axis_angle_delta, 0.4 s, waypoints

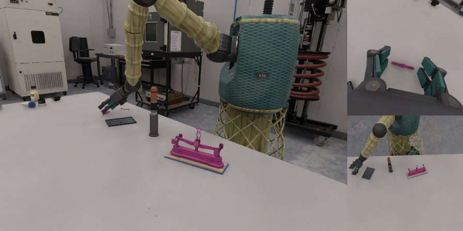R 236 -828 43, -6 -75 -66, -100 8 0, 78. Camera 1378 -159 429, -92 -22 -32, -24 97 3

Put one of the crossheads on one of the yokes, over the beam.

position: -0.2 -1.2 -1.4; rotation: 0.24 0.25 -0.94 0.7
